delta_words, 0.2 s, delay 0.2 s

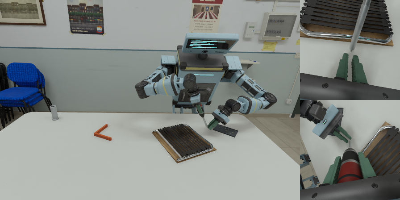R 323 453 965, 45 88 13, -23 26 -94, 37. L 411 599 995, -69 70 -20, -28 -1 96, 10. Base. Camera 654, 1 38 92, 100 -2 0

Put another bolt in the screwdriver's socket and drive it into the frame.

R right 3 up 8 near 51 tipaway 4 cw 14 tipleft 10 close 10 L right 40 down 1 away 5 tipaway 17 ccw 17 tipright 6 close 1 B500500500
